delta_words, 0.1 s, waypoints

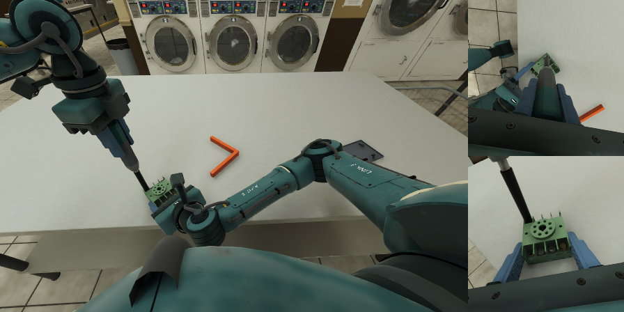R -189 428 258, -66 45 60, 68 0 74, 65. L -237 254 278, 0 100 -1, 9 1 100, 28. Base. Head -17 46. Camera 448, 0 72 70, 100 0 0

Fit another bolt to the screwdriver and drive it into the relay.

R down 4 tipaway 0 close 10 L down 6 tipaway 0 close 28 B500500500 E502500
